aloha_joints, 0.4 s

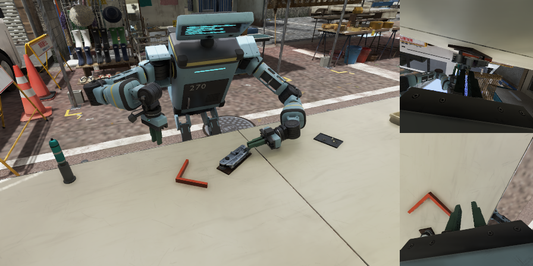R joints 103 68 -67 117 87 -99 108, 447 -347 893, 0 -1 -100, -87 -49 1, 24. L joints 79 37 -63 82 136 -56 93, 525 59 818, -9 -97 -23, 100 -9 -1, 8. Torso joints 356. Base. Camera 1265 -419 1413, -81 26 -52, 32 95 -3
[1.382, 0.650, -1.107, 1.439, 2.379, -0.985, 1.619, 0.07, 1.805, 1.184, -1.168, 2.039, 1.527, -1.733, 1.880, 0.22, 0.356, 0.000, 0.000, 0.000]

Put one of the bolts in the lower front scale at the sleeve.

[1.382, 0.650, -1.107, 1.440, 2.378, -0.985, 1.619, 0.20, 1.805, 1.185, -1.168, 2.039, 1.527, -1.733, 1.880, 0.22, 0.356, 0.000, 0.000, 0.000]
